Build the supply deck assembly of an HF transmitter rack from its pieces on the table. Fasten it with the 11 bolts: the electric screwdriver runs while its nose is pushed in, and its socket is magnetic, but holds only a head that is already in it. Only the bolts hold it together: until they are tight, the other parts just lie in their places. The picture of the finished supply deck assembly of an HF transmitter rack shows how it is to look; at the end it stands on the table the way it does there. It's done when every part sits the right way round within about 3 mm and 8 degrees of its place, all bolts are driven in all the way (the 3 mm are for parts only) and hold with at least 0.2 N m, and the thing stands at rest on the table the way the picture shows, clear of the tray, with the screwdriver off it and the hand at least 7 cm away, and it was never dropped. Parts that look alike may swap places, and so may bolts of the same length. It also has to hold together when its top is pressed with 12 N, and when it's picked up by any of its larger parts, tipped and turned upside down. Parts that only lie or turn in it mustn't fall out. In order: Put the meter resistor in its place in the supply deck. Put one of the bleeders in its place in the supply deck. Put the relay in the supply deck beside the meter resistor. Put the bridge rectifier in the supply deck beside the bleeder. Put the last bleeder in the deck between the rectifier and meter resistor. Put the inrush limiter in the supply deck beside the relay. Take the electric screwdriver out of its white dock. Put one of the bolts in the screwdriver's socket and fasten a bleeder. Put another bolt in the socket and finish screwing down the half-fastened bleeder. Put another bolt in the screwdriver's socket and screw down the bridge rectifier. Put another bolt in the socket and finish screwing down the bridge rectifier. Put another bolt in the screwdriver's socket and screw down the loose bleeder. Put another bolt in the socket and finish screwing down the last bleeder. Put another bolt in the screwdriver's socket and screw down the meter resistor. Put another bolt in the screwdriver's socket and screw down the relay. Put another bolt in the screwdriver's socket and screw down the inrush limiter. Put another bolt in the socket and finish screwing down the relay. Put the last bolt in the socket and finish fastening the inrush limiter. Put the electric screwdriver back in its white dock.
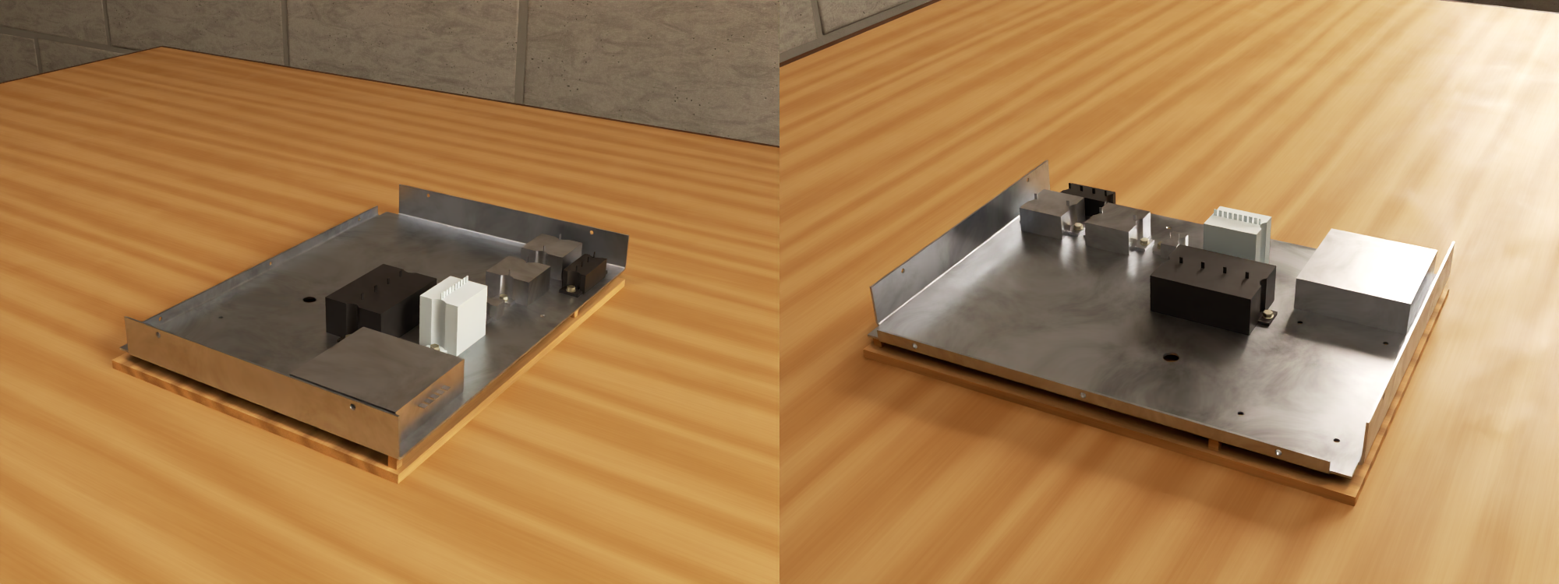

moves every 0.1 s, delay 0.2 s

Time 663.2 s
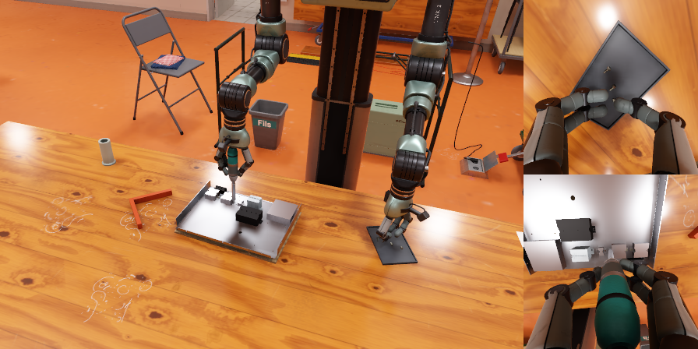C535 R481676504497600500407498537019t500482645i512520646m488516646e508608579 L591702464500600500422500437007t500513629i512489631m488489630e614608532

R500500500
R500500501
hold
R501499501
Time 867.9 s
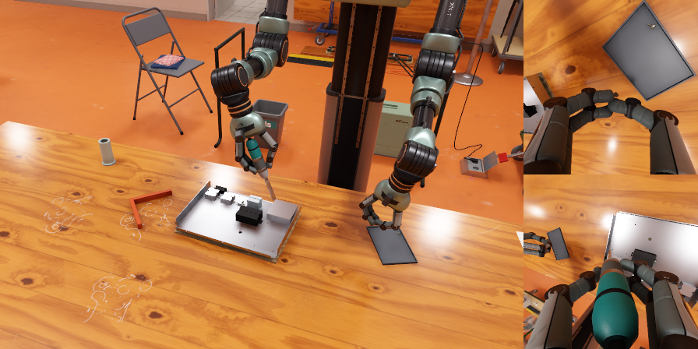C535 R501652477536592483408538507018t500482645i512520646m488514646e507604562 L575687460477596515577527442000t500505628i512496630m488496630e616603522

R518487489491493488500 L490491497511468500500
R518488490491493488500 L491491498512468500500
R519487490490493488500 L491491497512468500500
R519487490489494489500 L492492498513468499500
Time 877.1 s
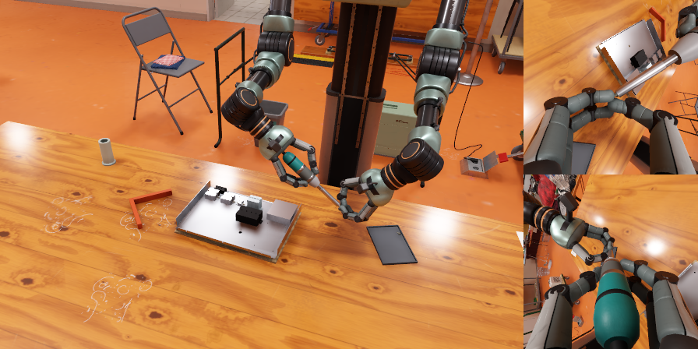C535 R529649461572563471430565469018t500482645i512520646m488514646e511601554 L551669453439576522465449579000t500505629i512496630m488497630e613597511

R500500500485487505500 L500498501
R500499500482484506500
R499499500480483507500
R500499501479482508500
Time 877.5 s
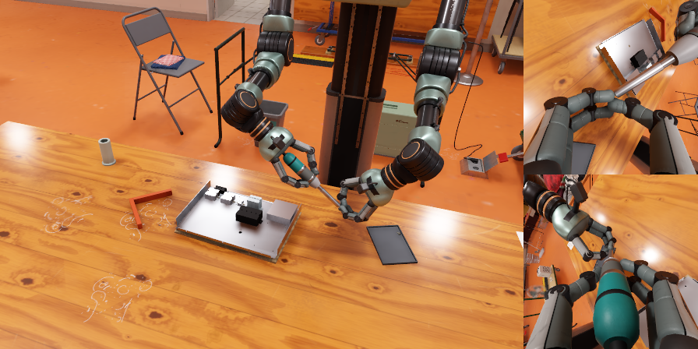C535 R529649460573562471434552446018t500482645i512520646m488514646e510600553 L551668453439576522465449579000t500505629i512496630m488497630e613597511

R500499502479482507500
R499500502479482507500
R498500501479482507500
R498500499480482507500
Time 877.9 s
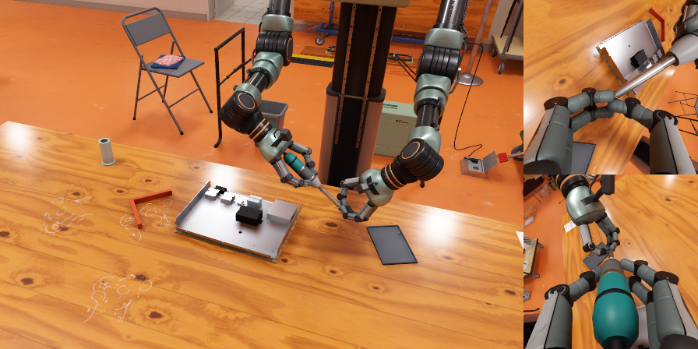C535 R529649460574561471446528421018t500482645i512520646m488514646e510600552 L551668453439576522465449579000t500505629i512496630m488497630e613597511

R499499499480483507500
R500498499479483508500
R501498499479482508500
R501498499479482507500
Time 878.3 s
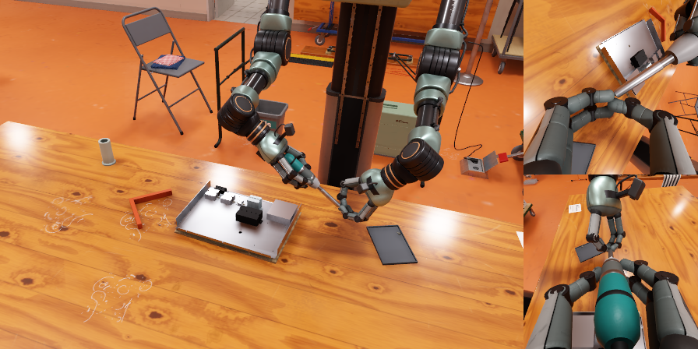C535 R528650459575561472471492405018t500482645i512520646m488514646e508599551 L551669452439576522465449579000t500505629i512496630m488497630e613597511

R501499500480482507500 Lm500502499
R500499500479482507500 Lt500498499i500502499m500501499
R501498500480483507500 Lm500502499
R501499500481485507500
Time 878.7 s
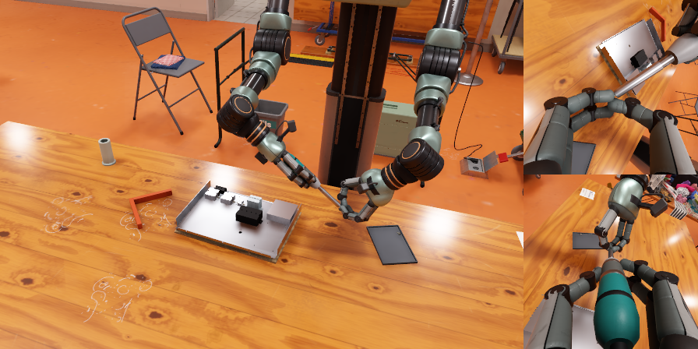C535 R528650459575560474499461408018t500482645i512520646m488514646e508598549 L551669452439576522465449579000t500505629i512496630m488497630e613597511

R502499500485487505500 Lm500502499
R501499501490491503500
R501498501494495502500i500474489
hold
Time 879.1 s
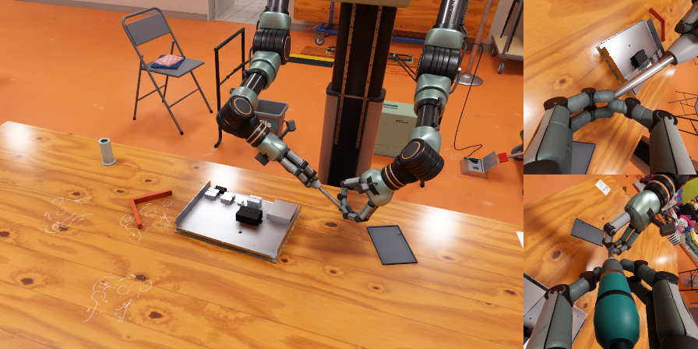C535 R528650458576560475519443420018t500482645i512520646m488514646e507597548 L551669453439576522465449579000t500505629i512496630m488497630e613597511

hold
hold
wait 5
Li500502499m500501499
Lt500499499
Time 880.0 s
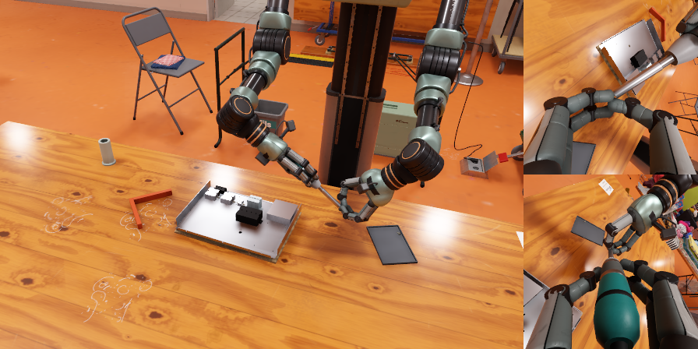C535 R528650458576561475521442422018t500482645i512520646m488514646e507597548 L551669453439576522465449579000t500505629i512496630m488496630e613597511

hold
Lm500501500
Li500501500
R501499501502502499500
R500498502515513495500
R499498504529525490500
R499497505535531488500
R498496505537533487500
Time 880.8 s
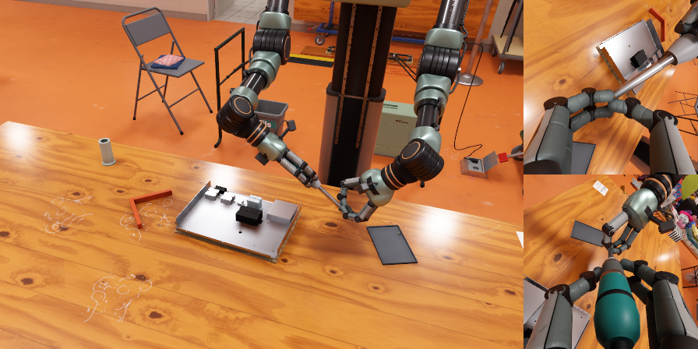C535 R528650459575561474502459409018t500482645i512520646m488514646e508598549 L551668452439576522465449579000t500505629i512496631m488496630e613597511

R498495505537533487500 Lt500499500
R497495505537532487500
R498494504538533486500
R498494504538533487500
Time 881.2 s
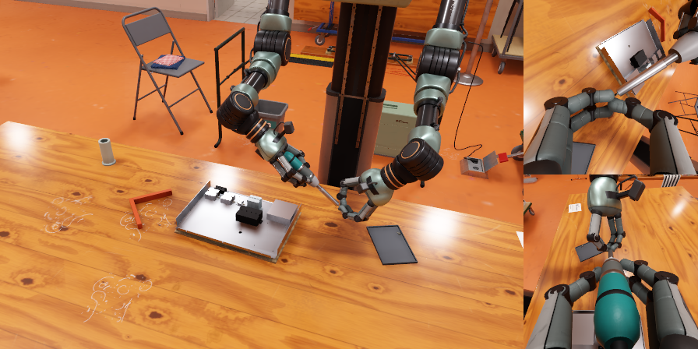C535 R527649460574561472454514412018t500482645i512520646m488514646e508600552 L551668453439576522465449579000t500505629i512496631m488496630e613597511

R500495507537533487500
R501497509534530488500
R501499507521518492500
R501499503508507497500
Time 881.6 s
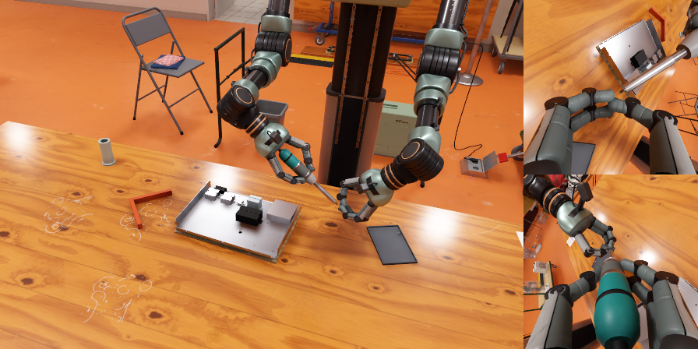C535 R526647462572563470432557455018t500482645i512520646m488514646e509601555 L551669452439576522465449579000t500505629i512496630m488496630e613597511

hold
hold
L500499501
hold
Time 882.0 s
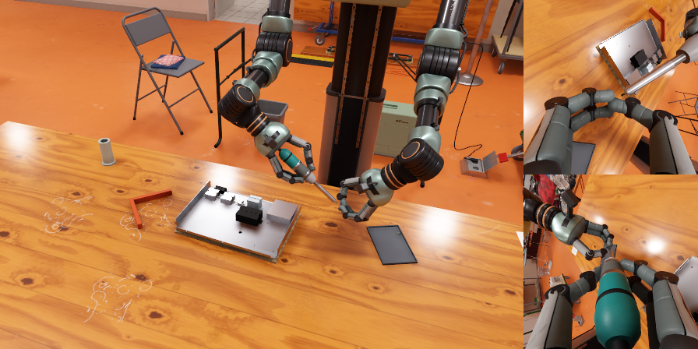C535 R527648463572563471430566471018t500482645i512521646m488514646e510602556 L551668453439576522465449579000t500505629i512496630m488496630e613597510

hold
hold
R500498501
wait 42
B499501500
B490504500
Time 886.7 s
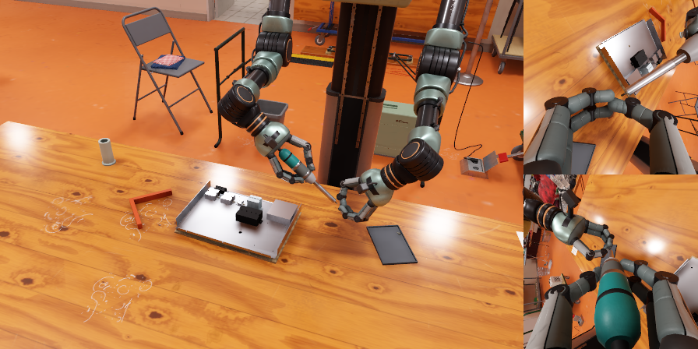C535 R527648463572563471430566471018t500482645i512521646m488514646e509602556 L551669453439576522465449579000t500505629i512496630m488496630e613597510

B476509500
B463515500
B453519499
B450520499
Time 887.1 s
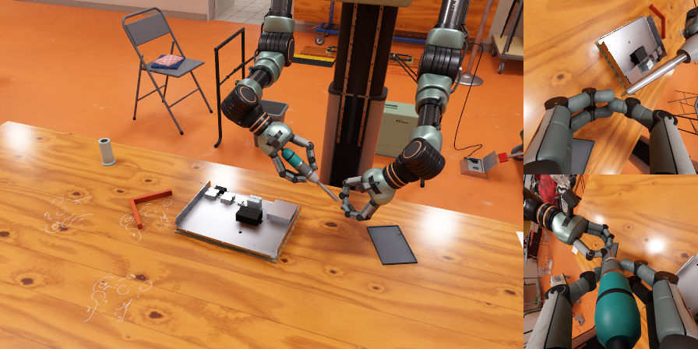C535 R531648469572563471431566471018t500482645i512521646m488514646e516602564 L556669458439576522465449578000t500505629i512496630m488496630e619597518

B453518500
B464514500
B478509500
hold
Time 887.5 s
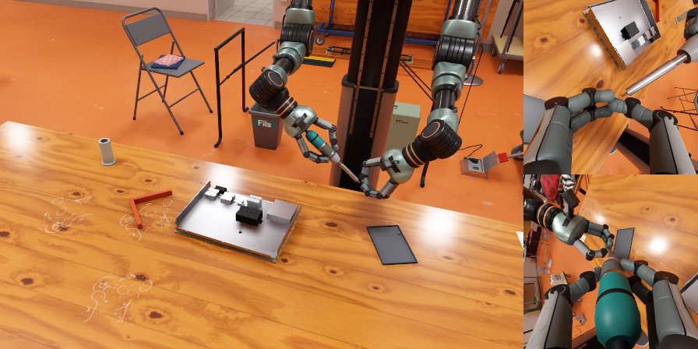C535 R548647488571563470430565471018t500482645i512521646m488514646e529601579 L571668477438576521465450579000t500505629i512496630m488496630e633596533

hold
hold
hold
hold
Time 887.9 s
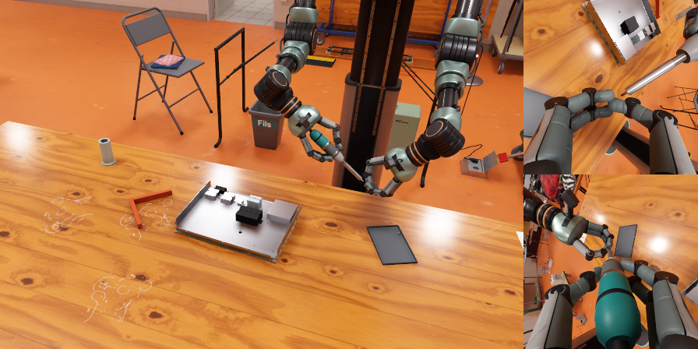C535 R547648487572563471430566471018t500482645i512521646m488514646e531601580 L571669476439576522465449579000t500505629i512496630m488496630e634596534

hold
hold
hold
hold
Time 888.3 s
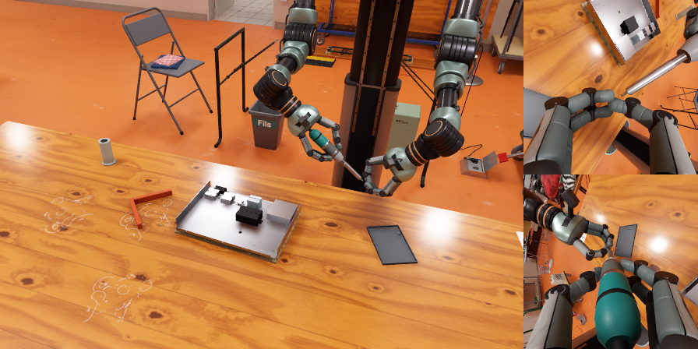C535 R548647488572563470430565471018t500482645i512521646m488514646e531602581 L572668478439576522465449579000t500505629i512496630m488496630e634597535

hold
hold
R501498503
R501502503e499503498 L501502503e499503498
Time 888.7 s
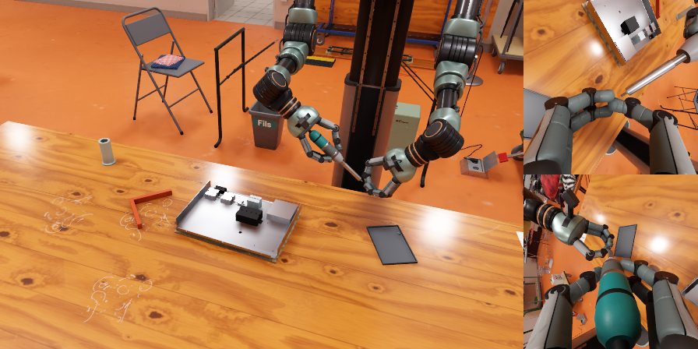C535 R547648487572563471430566471018t500482645i512521646m488514646e531602580 L571669477439576522465449579000t500505629i512496630m488496630e634597535

R501510502e499510498 L501510502e499510498
R500518501e499519498 L500519501e499518497
R500522500e499524498 L500523500e499523498
R500521500e499524498 L500522500e500524498
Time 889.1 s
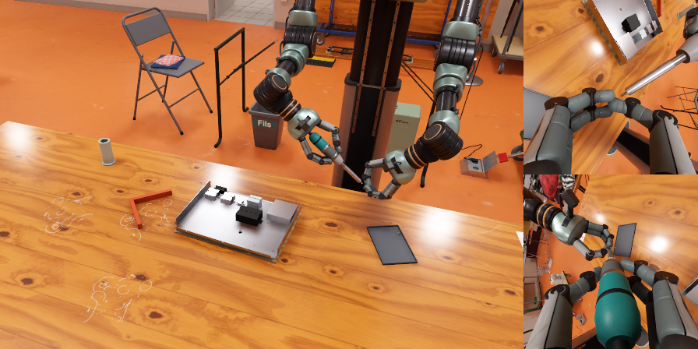C535 R548652488572563471430566471018t500482645i512521646m488514646e531606581 L572673477439576522465449579000t500505629i512496630m488496630e634601535

R500518501e499520498 L501518501e500521499
R501509502 L501510502
R501502502
hold
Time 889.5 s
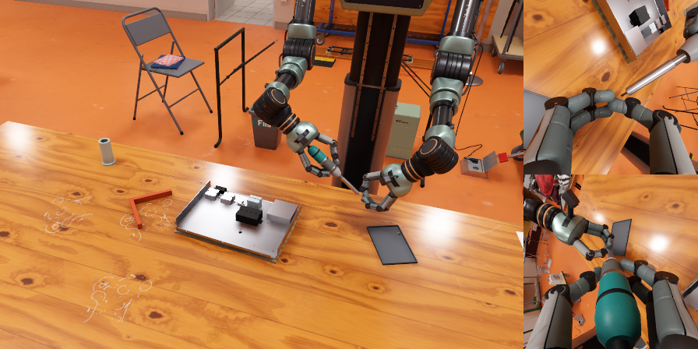C535 R548660488572563471430566471018t500482645i512521646m488514646e531614581 L572681477439576522465449579000t500505629i512496630m488496630e634609535

hold
hold
hold
hold
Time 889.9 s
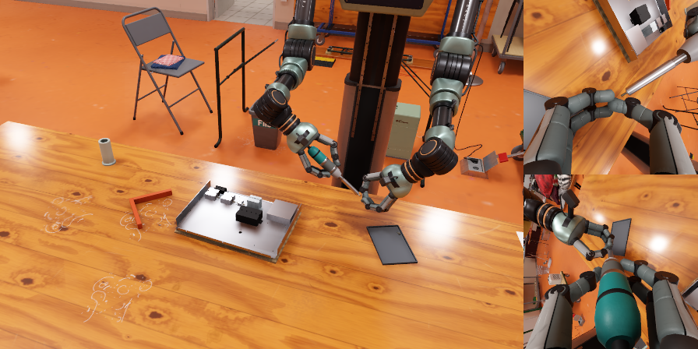C535 R548660488572563471430566471018t500482645i512521646m488514646e531614580 L572681477439576522465449579000t500505629i512496630m488496630e634609535

Ri500473488
hold
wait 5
R500498501
hold
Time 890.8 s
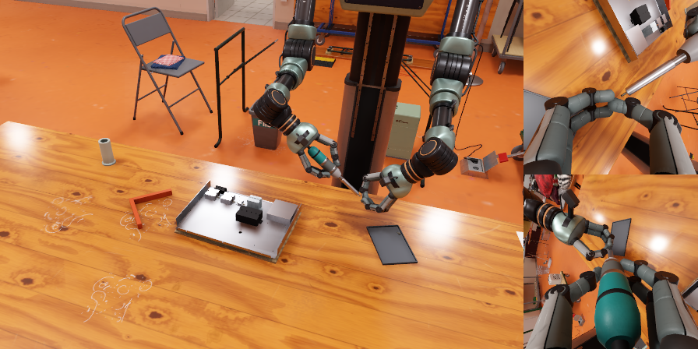C535 R548660488572563471430566471018t500482645i512521646m488514646e531614580 L572681477439576522465449579000t500505629i512496630m488496630e634609535

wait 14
R494498502502501503500 L505500499499499497500t500503503i500496503m500497503
R485498504506503507500 L512503496499499493500t500518511i500481511m500484509
R474498506511505513500 L522506494498498488500t500532515i500468513m500468515
R464498507515507518500 L530509491496497483500t500537512i500466511m500467511
R457498507516510521500 L536512489495496479500i500476506m500475506
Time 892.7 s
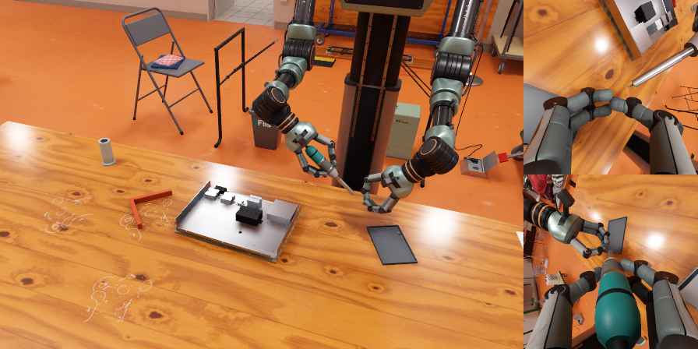C535 R543660489566570473425562477018t500482645i512521646m488514646e530613580 L575683476444580520461453579011t500515637i512486638m488487637e635609535

R455499508517513523500 L538514487494496478500i500485503m500485502
R455499508516516524500 L540514487492496477500i500493501m500492501
R456499507514517523500 L539514487491495478500
R458500507512517523500 L537514489491495479500
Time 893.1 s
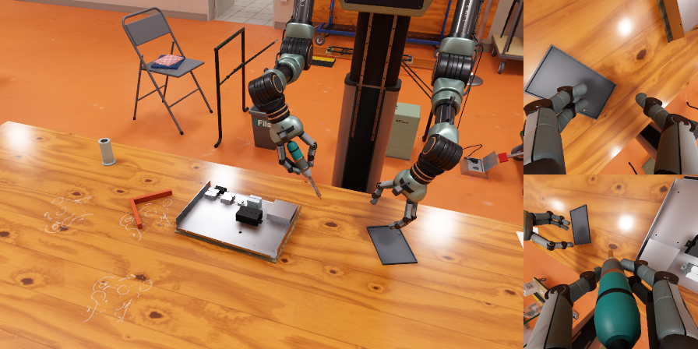C535 R525661492538591484408539503018t500482645i512521646m488514646e528612576 L591689470469595511445473579073t500546646i512456647m488457646e635610536

R463500506510516521500 L532512490492497482500
R472501506507514517500 L524509493494498486500
R480503505504510512500 L517506494495498490500
R489505504502505507500 L512504497496499494500
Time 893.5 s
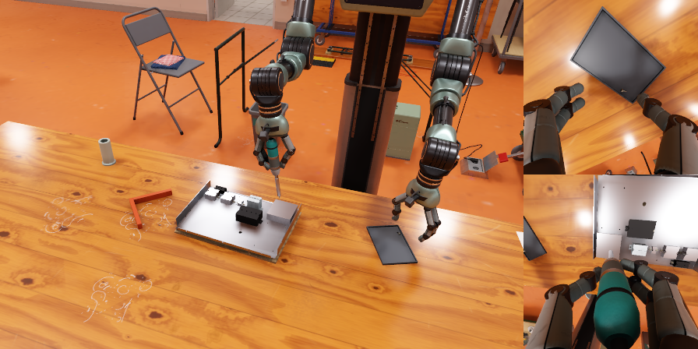C535 R507662494505600495405507530018t500482645i512521646m488514646e529610573 L606695464497600498437499577075t500547646i512454647m488455646e635610536

R496506502501502503500 L509502498497499496500
R500505502 L507501500498499497500
hold
hold
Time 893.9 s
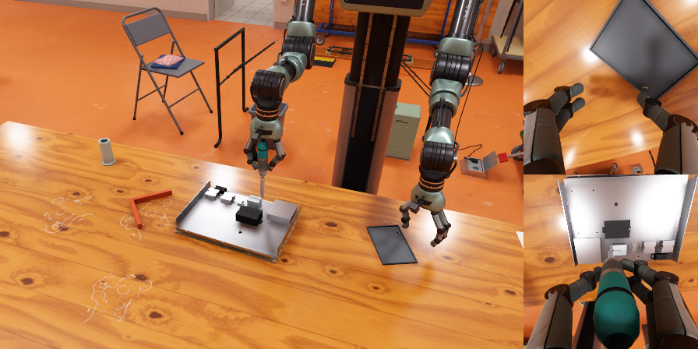C535 R502665495497600498407498537018t500482645i512521646m488514646e529610573 L611697463506600493435509576075t500547646i512454647m488455646e635610537

hold
hold
hold
hold
hold
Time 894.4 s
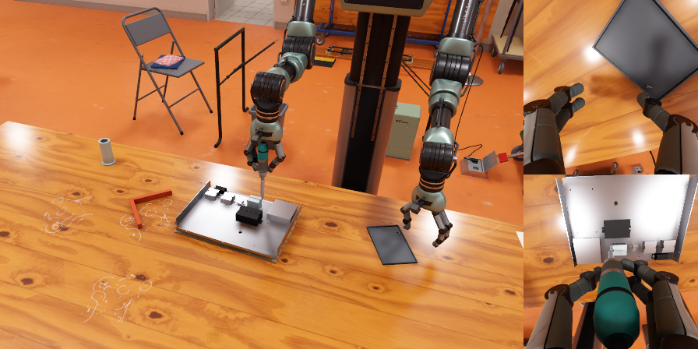C535 R502665496496600498407498537018t500482645i512521646m488514646e529610573 L612697462506600493435510576075t500547646i512454647m488455646e634610537

hold
hold
hold
hold
hold
hold
Rm500489496
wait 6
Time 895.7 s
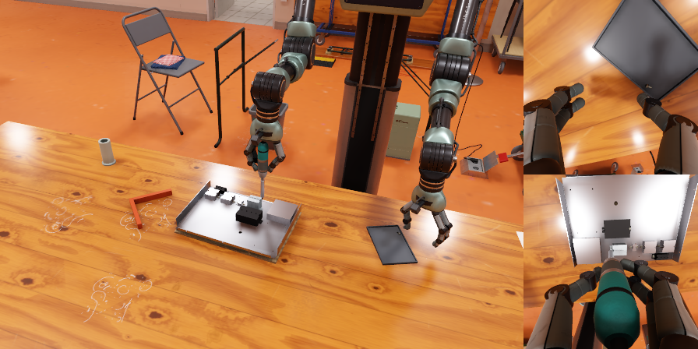C535 R502665496497600498407498537018t500482645i512521646m488514646e529610573 L612697462506600493435510576075t500547646i512454647m488455646e634610537

hold
hold
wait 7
R501502501
R502505501499500501500
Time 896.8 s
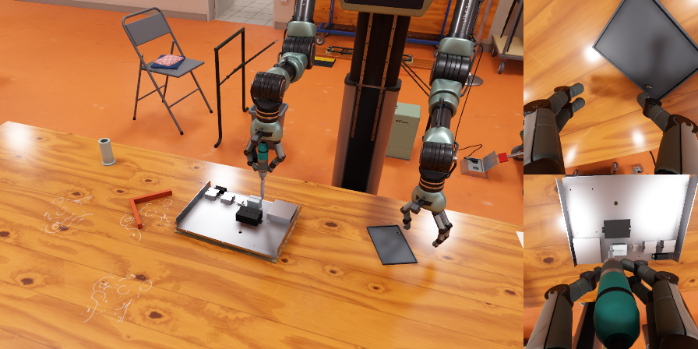C535 R502665496497600498407498537018t500482645i512521646m488514646e529610573 L612697462506600493435510576075t500547646i512454647m488455646e634610537

R502506501
R502504502
hold
R501500501
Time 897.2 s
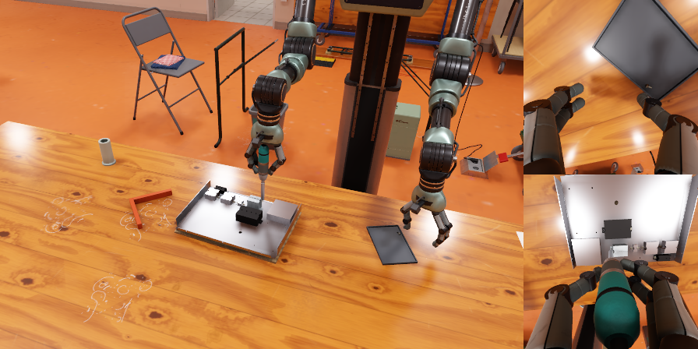C535 R503668496496600497407497537018t500482645i512521646m488514646e530610573 L612697462506600493435510576075t500547646i512454647m488455646e634610537

hold
hold
hold
hold
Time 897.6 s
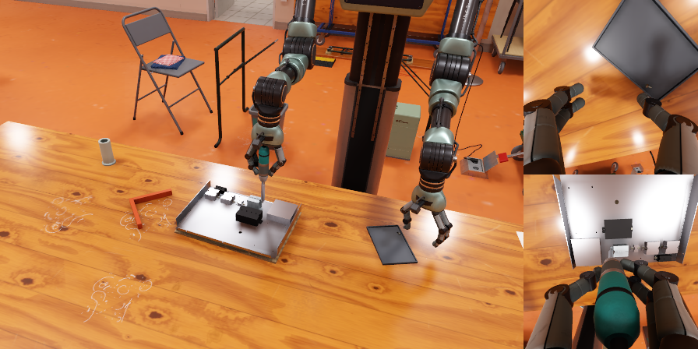C535 R503668496496600497407497537018t500482645i512521646m488514646e530610574 L612697462506600493435510576075t500547646i512454647m488455646e634610537

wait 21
R500500501
R500502501
R500503502
R499503502
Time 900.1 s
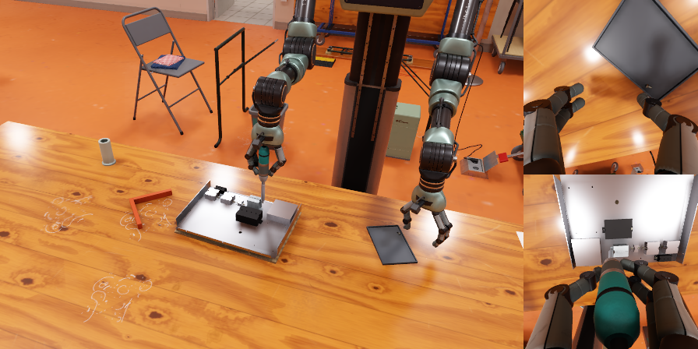C535 R503669496496600497407497537018t500482645i512521646m488514646e530610573 L612697462506600493435510576075t500547646i512454647m488455646e634610537

R498503502
R499503501
R500503501
R500504502
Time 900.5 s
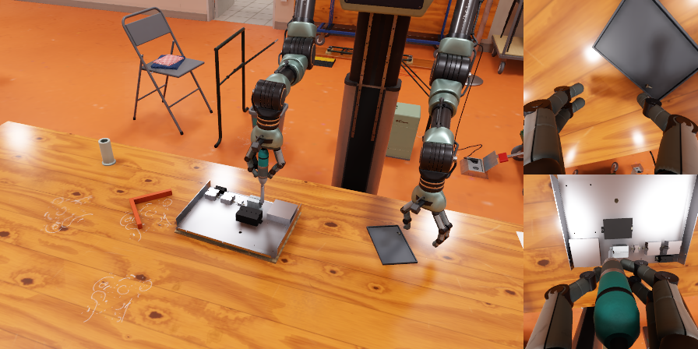C535 R502671496496600497407497537018t500482645i512521646m488514646e529610574 L612697462506600493435510576075t500547646i512454647m488455646e634610537

R500504501
R501504501
R501503501
hold
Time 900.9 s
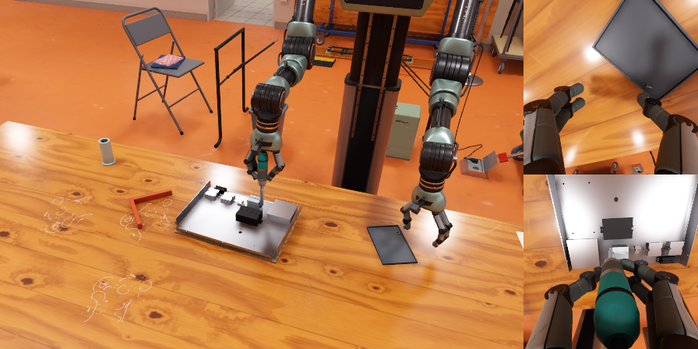C535 R502674496496600497407497537018t500482645i512521646m488514646e529610574 L612697462506600493435510576075t500547646i512454647m488455646e634610537

hold
R500498501
hold
hold
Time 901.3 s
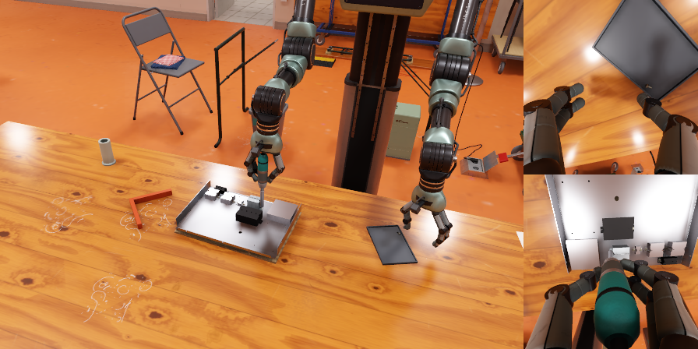C535 R502675496496600497407497537018t500482645i512521646m488514646e529610574 L612697462506600493435510576075t500547646i512454647m488455646e634610537

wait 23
R500498501
hold
R500499502
hold
R500500501
hold
R500500501
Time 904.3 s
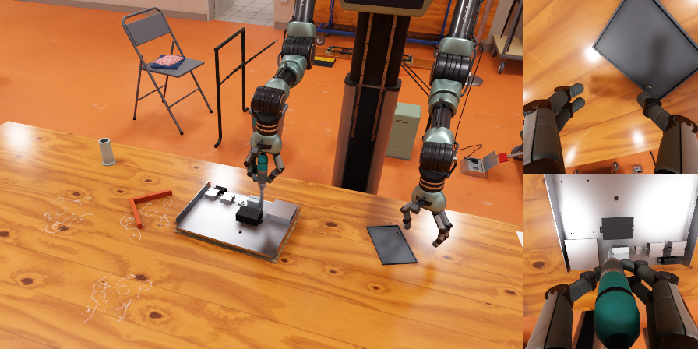C535 R502675496496600497407497537018t500482645i512521646m488514646e529610574 L612697462506600493435510576075t500547646i512454647m488455646e634610537

hold
R501500502
R501500501
R501500501
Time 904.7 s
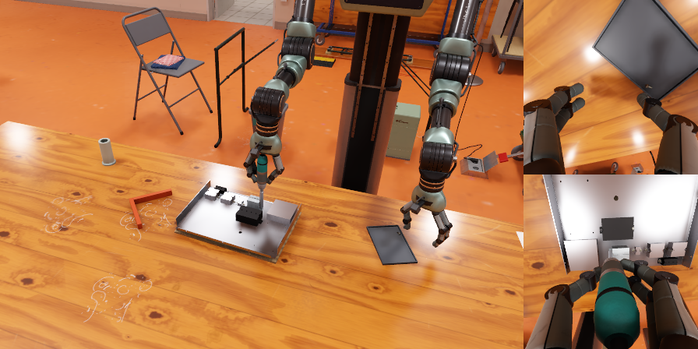C535 R502676496496600497407497537018t500482645i512521646m488514646e529610574 L612697462506600493435510576075t500547646i512454647m488455646e634610537

R500499501
hold
hold
hold
hold
